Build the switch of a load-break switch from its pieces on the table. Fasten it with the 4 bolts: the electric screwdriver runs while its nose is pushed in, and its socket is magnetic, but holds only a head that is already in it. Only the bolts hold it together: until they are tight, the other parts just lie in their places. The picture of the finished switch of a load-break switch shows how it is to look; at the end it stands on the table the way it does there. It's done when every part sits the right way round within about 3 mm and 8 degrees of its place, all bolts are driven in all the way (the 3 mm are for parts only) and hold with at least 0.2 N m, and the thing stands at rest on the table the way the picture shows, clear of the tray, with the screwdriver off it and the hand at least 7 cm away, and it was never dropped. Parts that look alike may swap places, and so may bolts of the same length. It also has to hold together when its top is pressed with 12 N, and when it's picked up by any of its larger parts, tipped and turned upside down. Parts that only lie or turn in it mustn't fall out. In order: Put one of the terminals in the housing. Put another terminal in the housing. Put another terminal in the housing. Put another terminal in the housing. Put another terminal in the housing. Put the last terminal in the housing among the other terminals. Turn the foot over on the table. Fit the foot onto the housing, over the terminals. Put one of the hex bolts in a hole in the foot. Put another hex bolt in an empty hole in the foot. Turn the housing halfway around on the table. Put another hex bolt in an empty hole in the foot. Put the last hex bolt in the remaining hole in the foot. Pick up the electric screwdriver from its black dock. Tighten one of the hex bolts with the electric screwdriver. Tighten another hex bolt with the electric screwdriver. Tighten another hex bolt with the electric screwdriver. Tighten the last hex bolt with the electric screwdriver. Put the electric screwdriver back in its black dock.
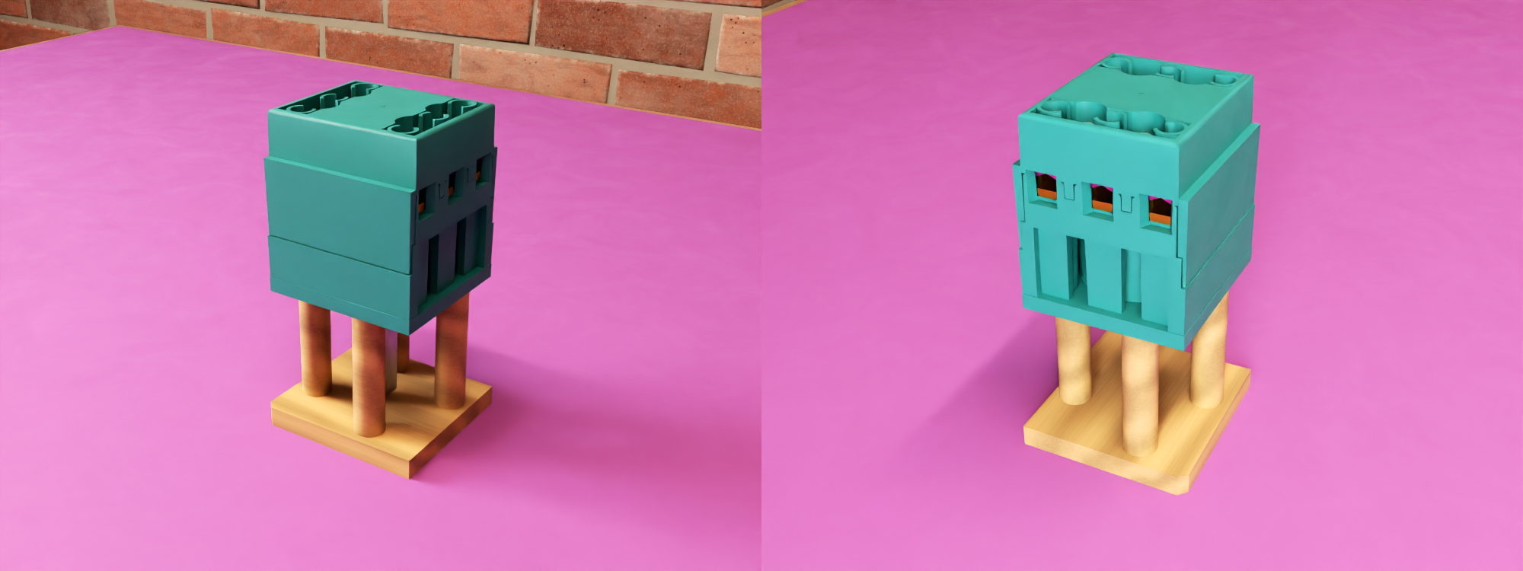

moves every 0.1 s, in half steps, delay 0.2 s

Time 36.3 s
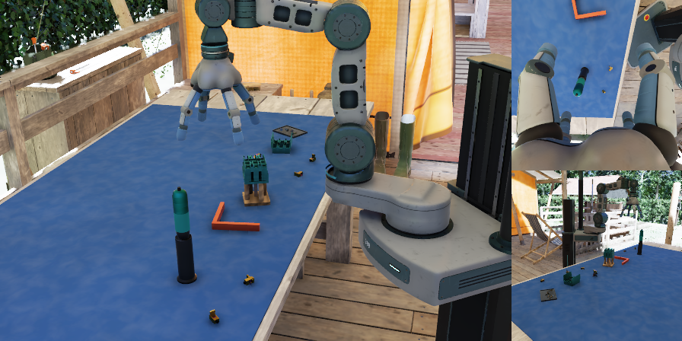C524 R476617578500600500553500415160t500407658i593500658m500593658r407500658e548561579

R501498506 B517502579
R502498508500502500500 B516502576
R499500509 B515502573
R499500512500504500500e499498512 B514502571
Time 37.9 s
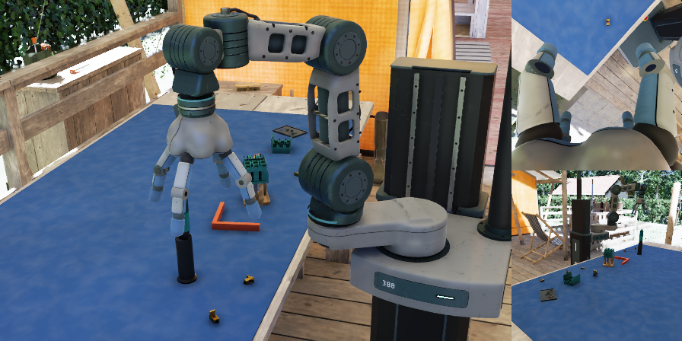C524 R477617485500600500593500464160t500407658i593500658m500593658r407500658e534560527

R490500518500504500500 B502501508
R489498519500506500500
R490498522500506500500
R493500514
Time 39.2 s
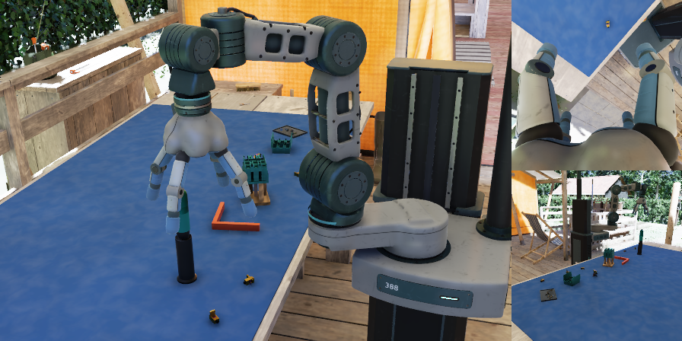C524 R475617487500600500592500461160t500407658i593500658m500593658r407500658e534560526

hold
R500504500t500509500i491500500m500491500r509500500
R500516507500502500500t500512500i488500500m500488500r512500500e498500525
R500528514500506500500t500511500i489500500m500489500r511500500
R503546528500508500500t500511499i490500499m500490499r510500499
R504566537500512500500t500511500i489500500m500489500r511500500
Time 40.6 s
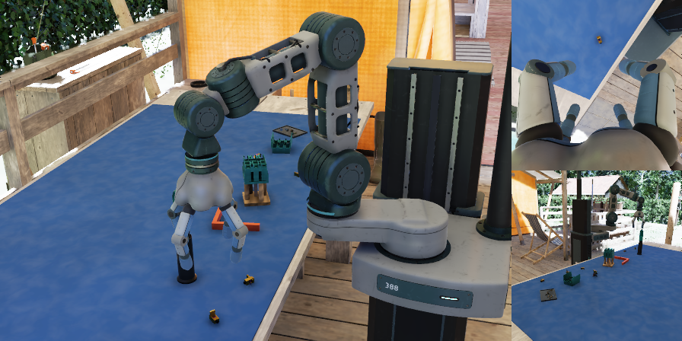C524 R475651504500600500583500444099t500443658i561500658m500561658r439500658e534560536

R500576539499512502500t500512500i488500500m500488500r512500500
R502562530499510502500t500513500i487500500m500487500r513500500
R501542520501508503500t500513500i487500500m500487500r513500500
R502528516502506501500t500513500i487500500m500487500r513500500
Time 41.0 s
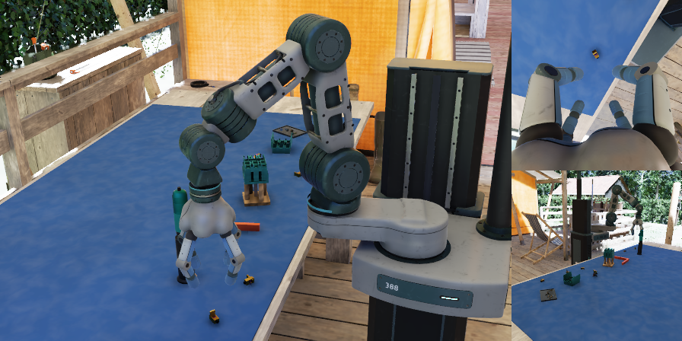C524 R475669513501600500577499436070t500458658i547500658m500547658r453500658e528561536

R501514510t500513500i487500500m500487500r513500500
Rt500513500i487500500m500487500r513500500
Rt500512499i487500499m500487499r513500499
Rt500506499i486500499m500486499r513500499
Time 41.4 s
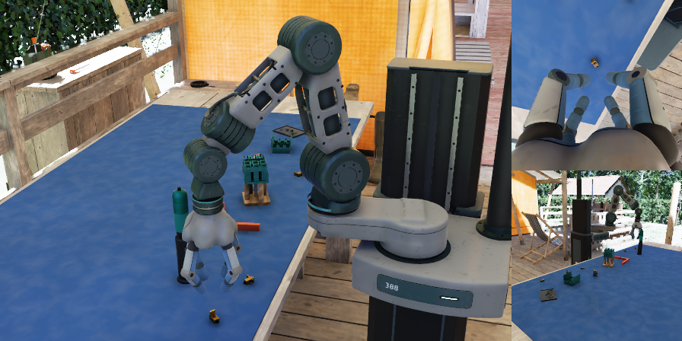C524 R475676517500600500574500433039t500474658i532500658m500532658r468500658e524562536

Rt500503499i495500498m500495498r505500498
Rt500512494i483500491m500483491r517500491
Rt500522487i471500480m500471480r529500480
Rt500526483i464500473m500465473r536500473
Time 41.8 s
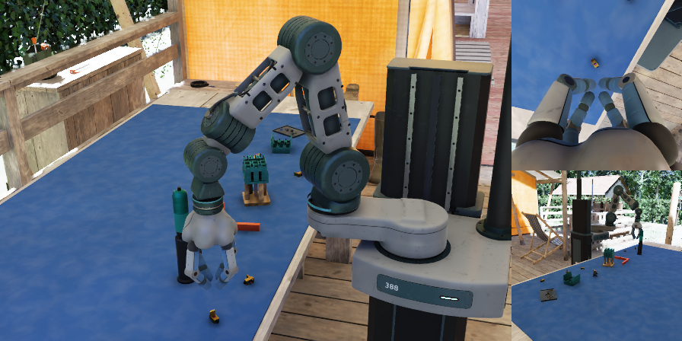C524 R475676517500600501574500433014t500485657i518500657m500518657r482500657e525562536

Ri470500477m500471478r530500477
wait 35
R503508507500506500500
R508526520500514500500
R513548535500524500500
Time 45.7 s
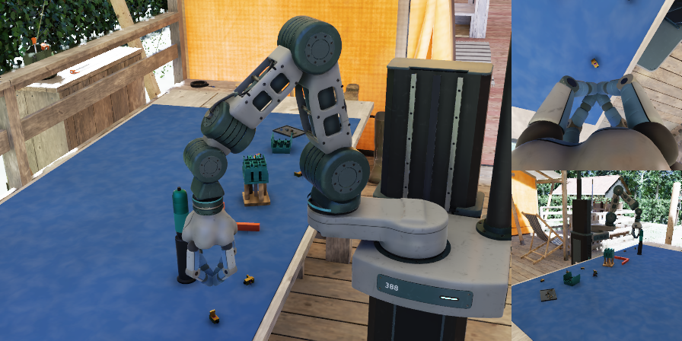C524 R475676517500600501574500433000t500492653i510500653m500508652r490500652e525562536

R516568547500532500500
R516578544500530500500
R513576531499520502500
R508564513499510502500
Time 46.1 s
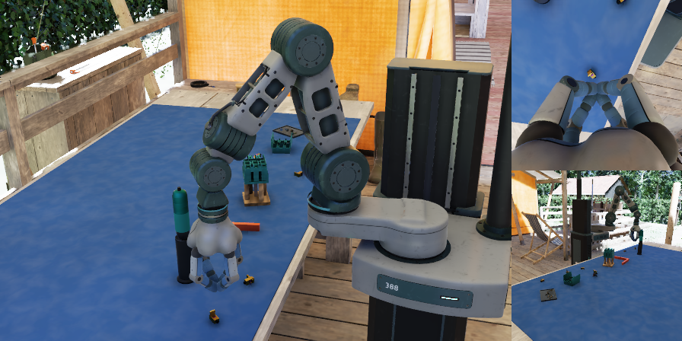C524 R477685523500600501563500422000t500492653i510500653m500508652r490500652e520563536

R502544504
R494524498
R488508492502500501500
R487502491
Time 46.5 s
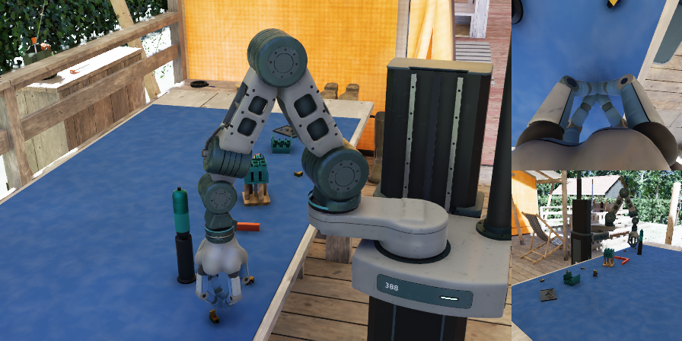C524 R479698527500600500555500416000t500492653i510500653m500508652r490500652e509568535

R487500491
R485500490
R485500490
R485502490
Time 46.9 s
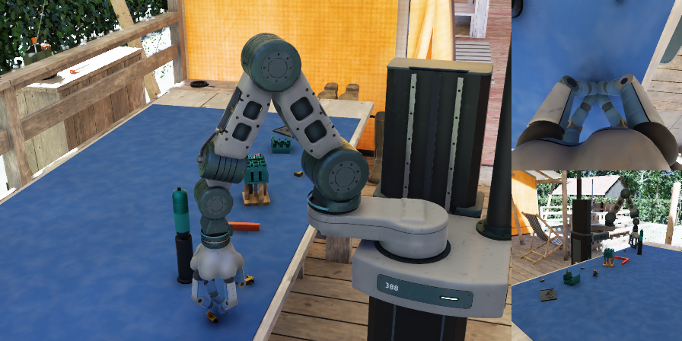C524 R476700526500600501555501416000t500492653i510500653m500508652r490500652e506569534

R485500490
R487496491
R488492492
R492476494
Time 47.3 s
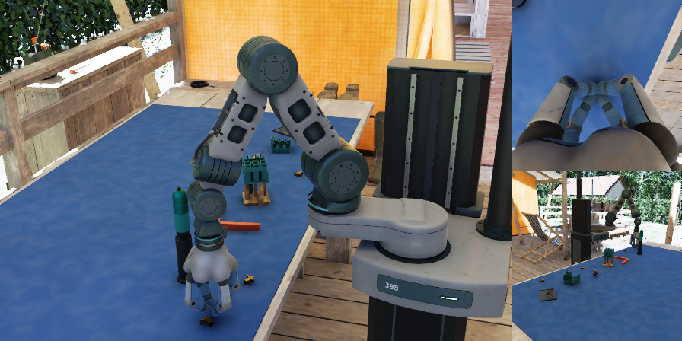C524 R473700524500600501555501416000t500492653i510500653m500508652r490500652e505570532

R496454495
R498434489
R495428482
R491434477
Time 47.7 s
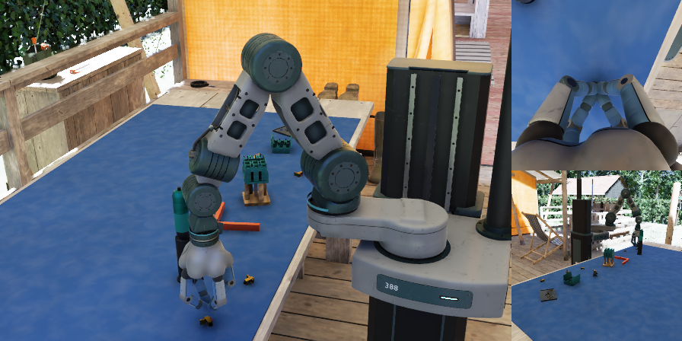C524 R471695522500600501555501416000t500492653i510500653m500508652r490500652e508568532

R493448478
R497468483
R498486492
hold
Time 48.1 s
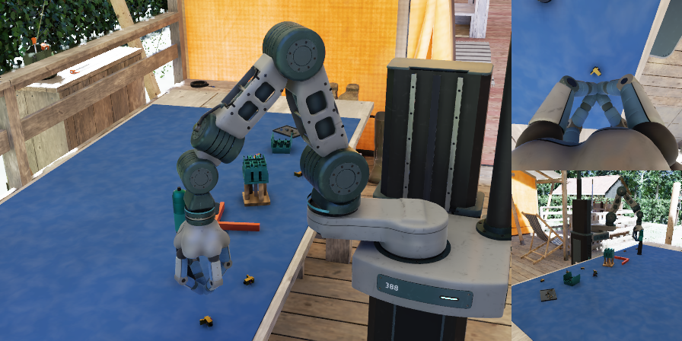C524 R470681518499600501555501416000t500492653i510500653m500508652r490500652e518564533

hold
hold
hold
hold
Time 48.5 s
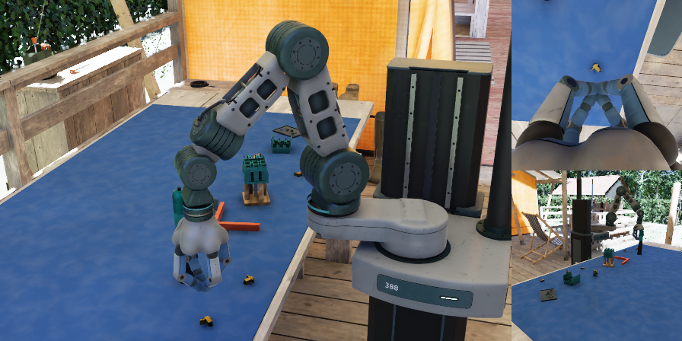C524 R470680517500600501555501416000t500492653i510500653m500508652r490500652e519563533

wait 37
R498500503502510501500
R493500507507522504500
R488502514514542512500
R484504520519560518500e501500477
R481506528520576523500
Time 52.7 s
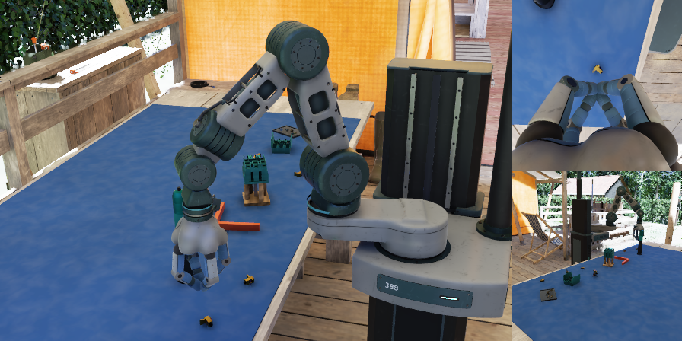C524 R469680519498600504545504411000t500492653i510500653m500508652r490500652e519563532

R480508533521582529500
R479510534520586535500
R480510533518586541500
R481510535515584546500
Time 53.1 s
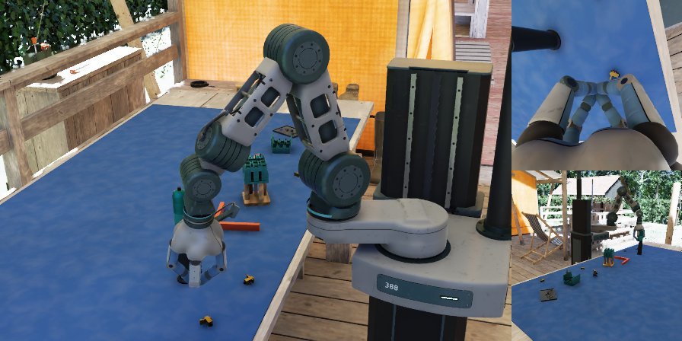C524 R465681525487597522491521403000t500492653i510500653m500508652r490500652e518564526

R480508533514580551500
R480510533511578556500
R478512533509576559500
R479512534505572564500
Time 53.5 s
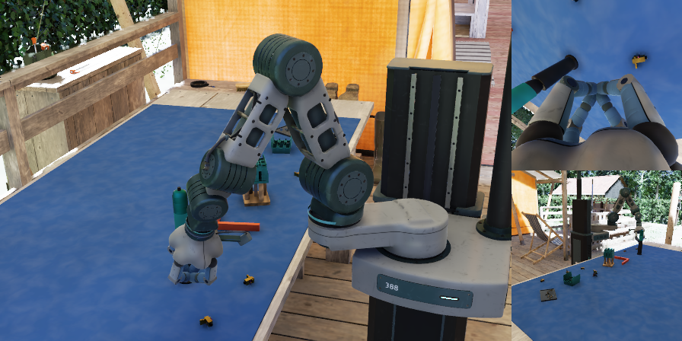C524 R460683533475587542432516428000t500492653i510500653m500508652r490500652e514566515

R481510535503568567500
R482510534501564570500
R480512533499560574500
R483526525498548564500
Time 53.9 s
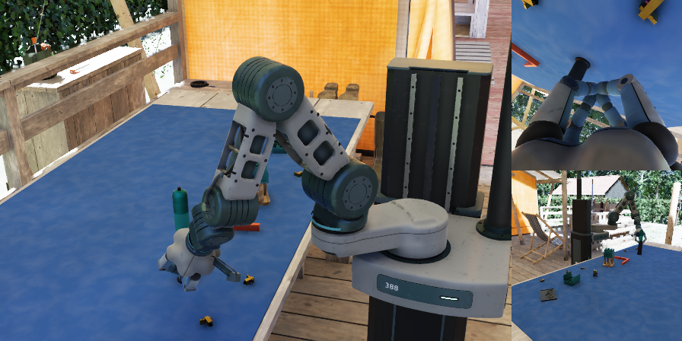C524 R456684540465572560407479471000t500492653i510500653m500508652r490500652e505573502

R489544517500530543500
R494554508499514523500
R499550502501504510500
R498542499
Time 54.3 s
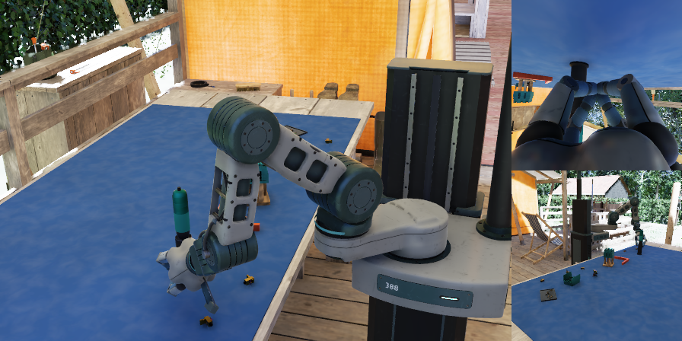C524 R452691545459558570417444498000t500492653i510500653m500508652r490500652e494587491

R499536497500500500500
R498526499
hold
hold
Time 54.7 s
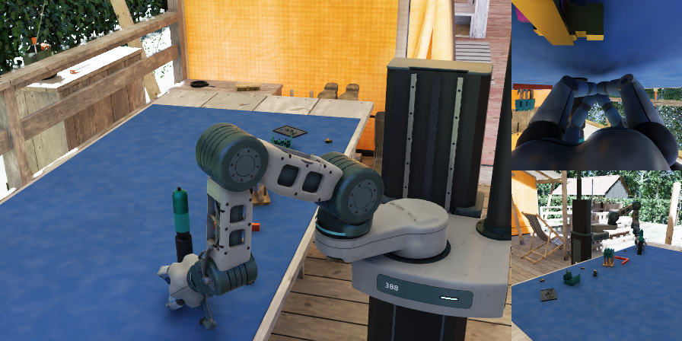C524 R452699545458557571419442499000t500492653i510500653m500508652r490500652e489597487

R500500500
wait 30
R500498500
R502482501
R504462501499500497500
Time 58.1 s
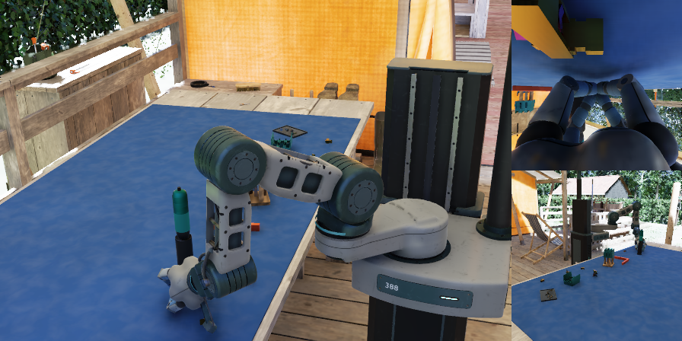C524 R452700545458557571419442499000t500492653i510500653m500508652r490500652e488598487

R513444487491492482500
R522436471481482463500
R535448456469468445500
R545466441459458436500
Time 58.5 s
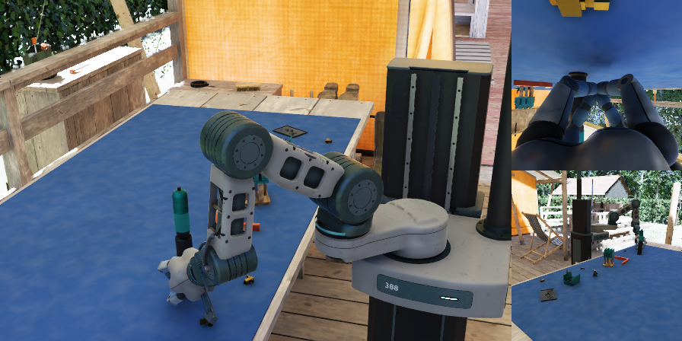C524 R453693544460561569416446499000t500492653i510500653m500508652r490500652e493589490

R550478433453450434500e591424626
R549482431449446439500
R544486438450448449500
R535490444455454460500
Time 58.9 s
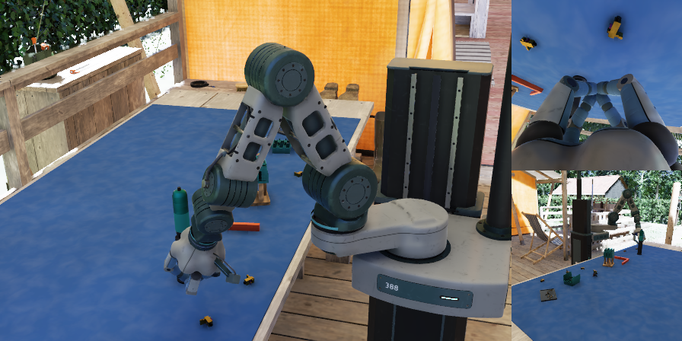C524 R462686532476588540403481483000t500492653i510500653m500508652r490500652e512567512

R525494459464464471500
R517498475473476482500
R511500488484486492500
R505500496
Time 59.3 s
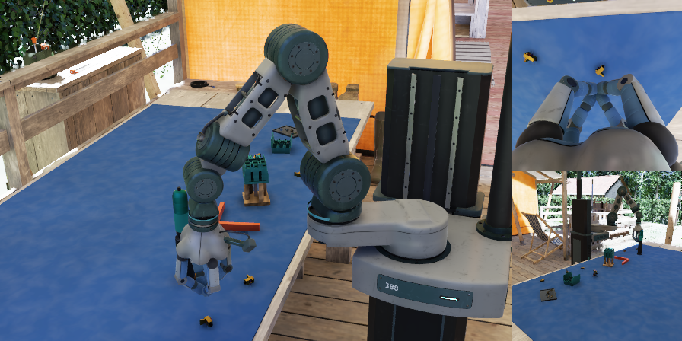C524 R470684520496600507411500455000t500492653i510500653m500508652r490500652e518564526

hold
hold
hold
hold
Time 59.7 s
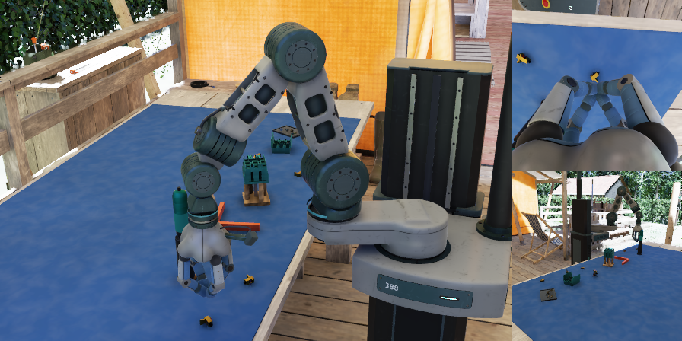C524 R472684518499600500414500449000t500492653i510500653m500508652r490500652e517564529

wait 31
Rt500517488i477500485m500477483r523500485
Rt500511494i483500491m500483489r512500493
Rt500487505i522500510m500511506r478500510
Rt500450512i579500506m500546513r422500507
Rt500425506i603500491m500571509r398500491
Rt500440501i583500483m500573500
Rt500467495
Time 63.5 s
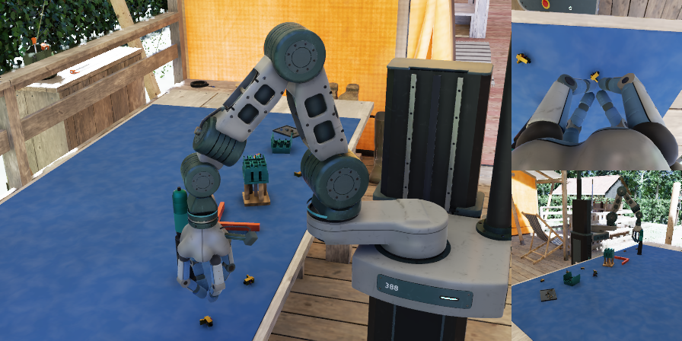C524 R472684519499600500414500449024t500476660i532500663m500520658r468500662e517564529

Rt500482494i517500489m500524493r477500484
Ri513500490r486500489
Ri510500492
Ri508500494
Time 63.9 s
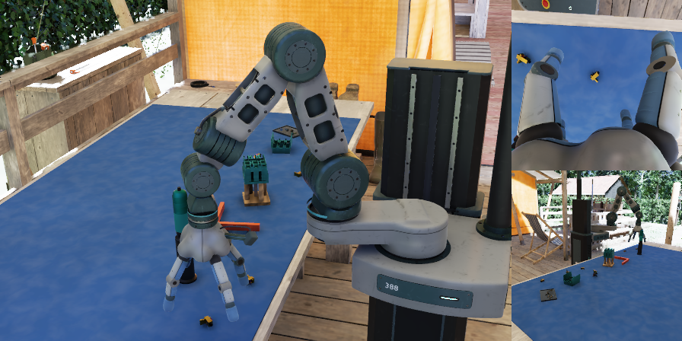C524 R472684519499600500414500449157t500414660i613500647m500590659r386500646e517564529

Rm500501500r499500500
hold
Rr499500500
hold
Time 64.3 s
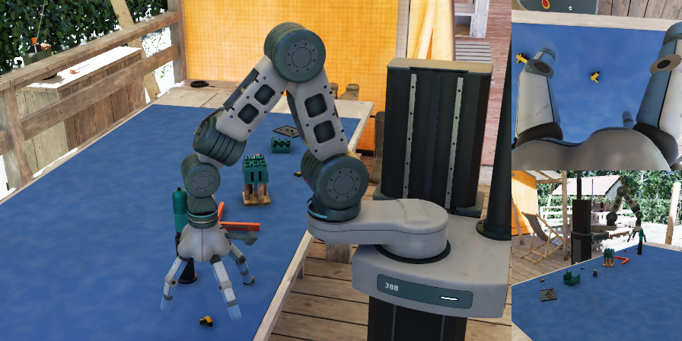C524 R472684519499600500414500449160t500407657i624500638m500593657r377500638e517564529

hold
R500506500t500508500m500491500
R499524497t500512500m500488500
R499542497t500511500m500489500
R500552500t500511499m500490499
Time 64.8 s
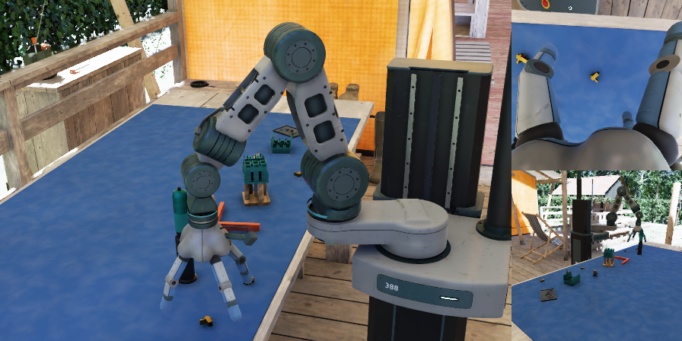C524 R472684519499600500414500449160t500409658i624500638m500592658r376500638e517564529

R501552503t500511500m500489500
R501544503500500500500t500512500m500489500
R499532502t500512500m500489500
Rt500512500m500489500
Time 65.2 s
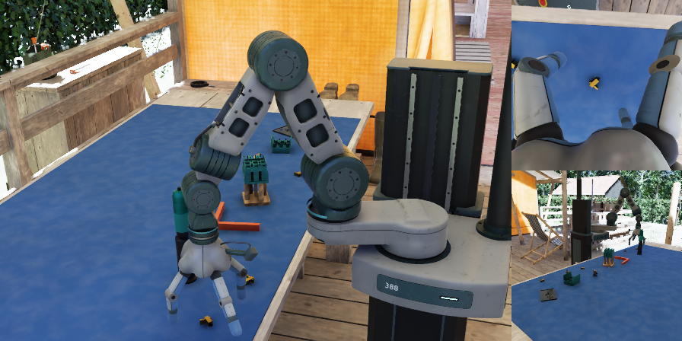C524 R471694519500600500414500449133t500425657i624500638m500577658r376500638e508567527

Rt500512500m500489500
Rt500512500m500489500
Rt500512500m500489500
Rt500512500m500489500
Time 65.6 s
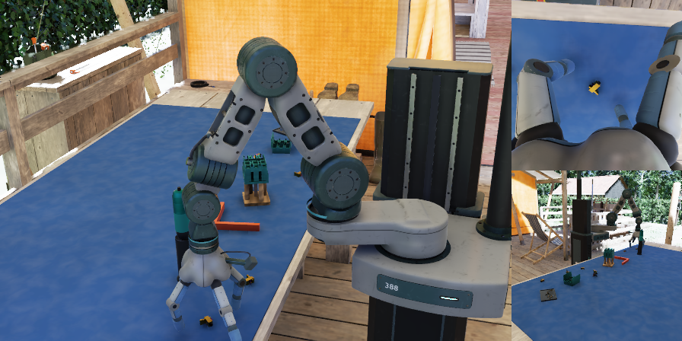C524 R471698519500600500414500449105t500440658i624500638m500564658r376500638e505569526

Rt500512500m500488500
Rt500512500m500488500
Rt500512500m500487500
Rt500512500m500487500
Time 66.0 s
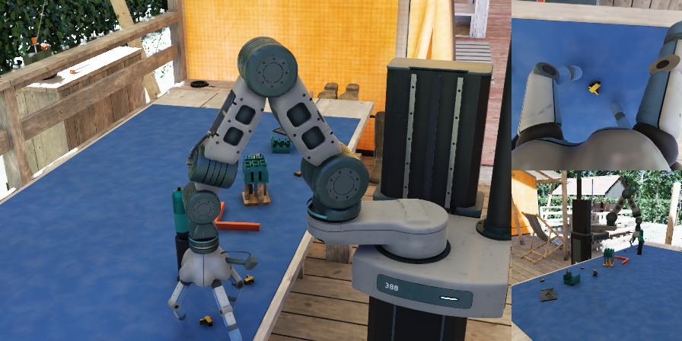C524 R471698519500600500414500449077t500455658i624500638m500552658r376500638e505569526

Rt500513500m500487500
Rt500513500m500487500
Rt500508500m500487500
Rt500506500m500487500
